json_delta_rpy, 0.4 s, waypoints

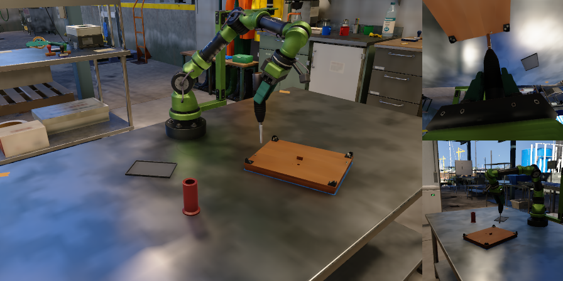R 379 38 229, -43 -16 -89, 31 -95 1, 39. Camera 1079 -730 534, -71 57 -40, 63 78 -2

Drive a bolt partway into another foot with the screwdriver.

{"arm": {"position": {"x": -17.3, "y": 71.9, "z": -0.3}, "rotation": {"roll": 0.2, "pitch": 3.0, "yaw": -28.2}, "grip": 0.32}}
